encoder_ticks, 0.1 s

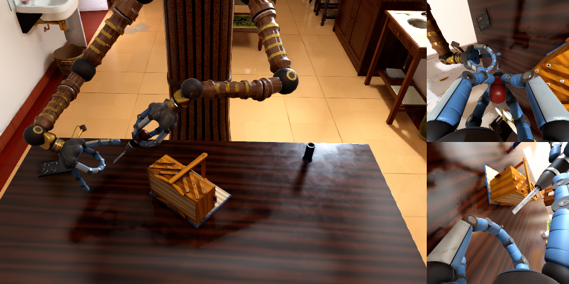R joints 63 46 -65 64 96 -93 -18, 687 -374 927, 4 83 -56, 98 7 18, 0, tips 0 -7 163, 138 0 164, 0 7 163, -138 0 164. L joints 26 57 -85 103 61 -53 25, 654 -214 1063, 19 -72 -67, -62 44 -65, 28, tips 0 23 178, 23 -1 177, 0 -24 178, -25 0 178. Torso joints 462. Base. Camera 1720 48 1982, -75 2 -66, 1 100 2
2760,2567,1310,2771,3138,991,1847,0,0,-7,163,138,0,164,0,7,163,-138,0,164,2345,2692,1083,3220,2741,1441,2336,28,0,23,178,23,-1,177,0,-24,178,-25,0,178,462,0,0,2048

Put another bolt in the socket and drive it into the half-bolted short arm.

2750,2555,1315,2771,3140,999,1844,1,0,-4,160,138,0,164,0,3,160,-137,0,164,2344,2689,1084,3219,2738,1445,2335,13,-4,-3,162,-12,-1,153,-1,19,146,16,-3,149,461,0,0,2048
